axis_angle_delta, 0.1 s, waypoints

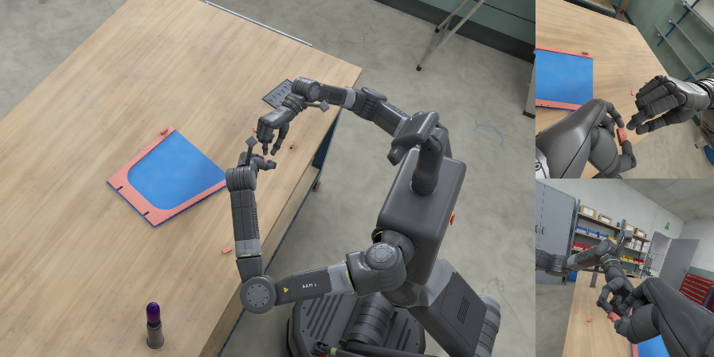R 492 -11 229, -12 63 -77, 49 71 50, 8, tips 15 30 125, 15 63 126, 7 44 74, -10 40 66, -21 39 60. L 485 5 204, -50 -73 -46, -85 33 41, 13, tips 17 -28 106, 17 -67 108, 6 -45 62, -10 -43 56, -22 -42 51. Base. Camera 157 1080 1631, 17 -57 -80, -89 -43 12

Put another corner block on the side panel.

right position: 0.2 -1.3 1.7; gripper: 0.7; thumb: 0.0 0.0 0.0; index: 0.0 0.0 0.0; middle: 0.0 0.0 0.0; ring: 0.0 0.0 0.0; little: 0.0 0.0 0.0
left position: 0.0 0.0 0.0; rotation: -0.31 -0.27 0.91 0.2; gripper: 0.0; thumb: 0.0 -0.6 -0.3; index: 0.0 0.5 -0.2; middle: 0.0 0.0 0.0; ring: 0.0 0.0 0.0; little: 0.1 0.0 0.0
base: 0.0 0.1 0.0
